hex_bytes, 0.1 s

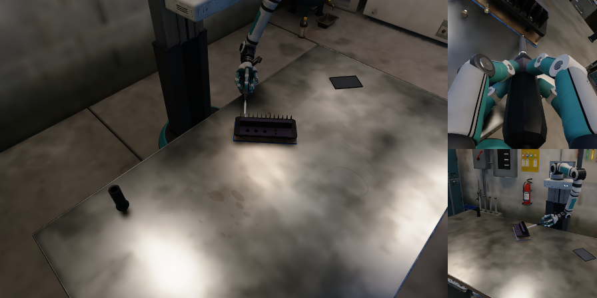R 99 918 1163, -7 29 -96, -94 29 15, 27, tips 0 -20 147, 20 -6 146, 13 19 146, -14 18 147, -20 -6 146. Base. Camera 973, -1 76 65, 100 1 0

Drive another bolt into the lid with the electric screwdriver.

8007FE811800800800EB5800800800800800800800800800800800800800800800800800800
